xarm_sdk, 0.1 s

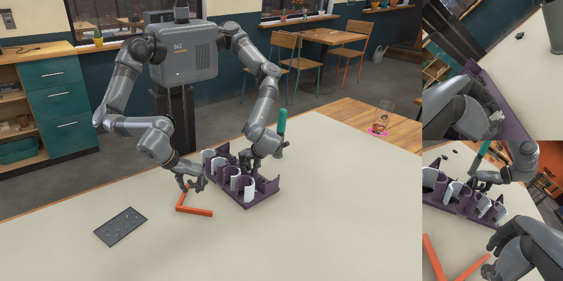R 540 -261 113, 0 0 -100, 34 94 0, 23, tips 17 27 123, 25 66 125, 6 66 125, -13 40 67. L 499 34 34, 1 0 -100, 100 -4 1, 14, tips 17 -33 123, 25 -63 125, 6 -63 124, -14 -43 56. Base. Camera 1192 -603 731, -72 47 -51, 55 84 -1
right.set_servo_cartesian([539.8, -261.2, 112.9, 179.9, 0.0, 159.9])
right.set_gripper_position(204)
right.move_thumb(17.3, 26.7, 123.4)
right.move_index(25.3, 66.4, 124.6)
right.move_middle(5.6, 66.1, 124.5)
right.move_ring(-13.1, 40.4, 67.0)
left.set_servo_cartesian([498.8, 34.0, 33.9, 179.7, 0.0, 88.0])
left.set_gripper_position(120)
left.move_thumb(17.1, -32.9, 123.3)
left.move_index(25.0, -63.4, 124.5)
left.move_middle(5.6, -62.6, 124.4)
left.move_ring(-13.6, -43.3, 56.1)
base.move(0.0, 0.0, 0.0)

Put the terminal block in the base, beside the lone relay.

right.set_servo_cartesian([539.9, -261.0, 113.0, 179.9, 0.0, 159.9])
right.set_gripper_position(205)
right.move_thumb(17.2, 26.9, 123.4)
right.move_index(24.9, 66.9, 125.0)
right.move_middle(5.6, 66.2, 124.5)
right.move_ring(-13.3, 41.0, 66.7)
left.set_servo_cartesian([498.2, 34.7, 31.9, 179.6, 0.1, 88.0])
left.set_gripper_position(134)
left.move_thumb(17.3, -33.5, 122.9)
left.move_index(25.0, -65.2, 124.7)
left.move_middle(5.6, -63.6, 124.4)
left.move_ring(-13.4, -43.4, 56.1)
